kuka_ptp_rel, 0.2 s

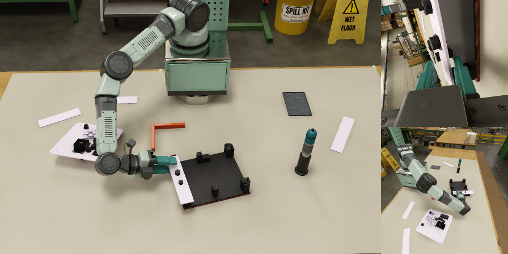R joints 49 96 49 56 -1 88 -39, 475 -103 62, -23 92 -31, 8 -30 -95, 31. Camera 1419 -57 1168, -71 2 -70, 2 100 0

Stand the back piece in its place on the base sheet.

PTP_REL {A1 -1.37, A2 2.90, A3 0.70, A4 -5.08, A5 1.56, A6 5.09, A7 -0.25}
GRIP(0.0)
